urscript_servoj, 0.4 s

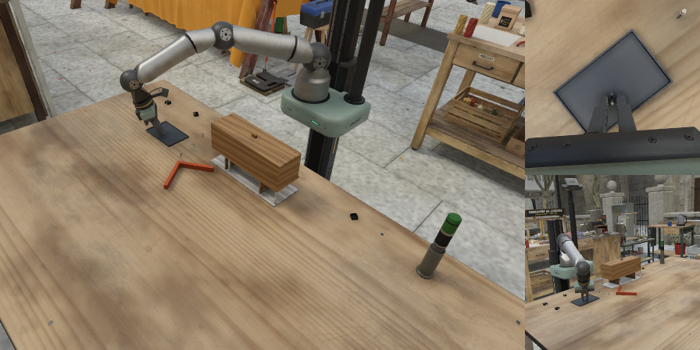R joints 36 70 28 48 -23 85 -163, 616 -263 779, -28 17 -94, 53 85 0, 12. Torso joints 457. Base. Camera 1252 849 1620, -57 -51 -65, -70 71 6
servoj([0.6293, 1.2303, 0.4938, 0.8404, -0.4053, 1.4824, -2.8498])
rq_move(227)
set_torso([0.457])
set_base([0.000, 0.000, 0.0000])

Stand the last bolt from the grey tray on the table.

servoj([0.6290, 1.2348, 0.4927, 0.8344, -0.4029, 1.4821, -2.8445])
